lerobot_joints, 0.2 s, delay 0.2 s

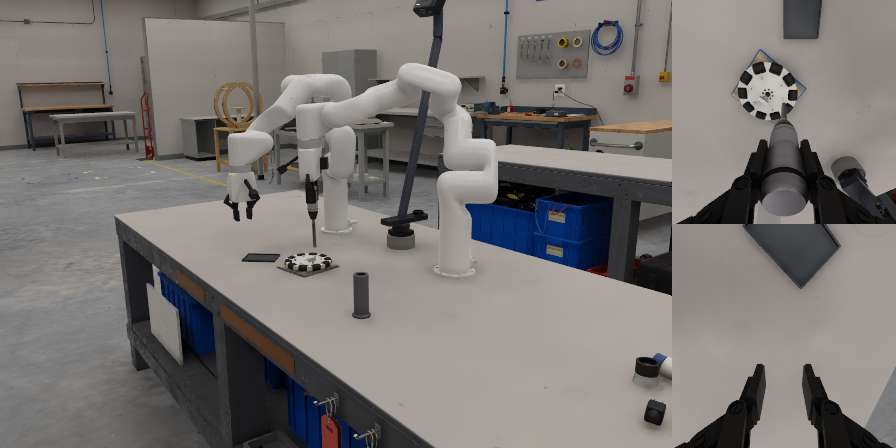R joints -18 -5 19 140 3 45 -92, 460 -321 890, 0 0 -100, 100 2 0, 40. L joints 135 36 -101 117 37 76 -22, 355 -12 991, -2 0 -100, -67 -74 1, 34. Camera 1299 1582 1344, -53 -82 -24, -84 55 -2
{"right_j1.pos": -17.6, "right_j2.pos": -5.2, "right_j3.pos": 18.7, "right_j4.pos": 140.0, "right_j5.pos": 2.6, "right_j6.pos": 44.9, "right_j7.pos": -91.9, "right_grip.pos": 45, "left_j1.pos": 135.2, "left_j2.pos": 36.1, "left_j3.pos": -101.1, "left_j4.pos": 116.9, "left_j5.pos": 37.0, "left_j6.pos": 75.8, "left_j7.pos": -21.9, "left_grip.pos": 38}

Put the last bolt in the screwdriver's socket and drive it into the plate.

{"right_j1.pos": -17.6, "right_j2.pos": -5.2, "right_j3.pos": 18.7, "right_j4.pos": 140.0, "right_j5.pos": 2.6, "right_j6.pos": 44.9, "right_j7.pos": -92.0, "right_grip.pos": 45, "left_j1.pos": 134.0, "left_j2.pos": 36.0, "left_j3.pos": -99.5, "left_j4.pos": 117.7, "left_j5.pos": 37.5, "left_j6.pos": 74.3, "left_j7.pos": -22.3, "left_grip.pos": 1}
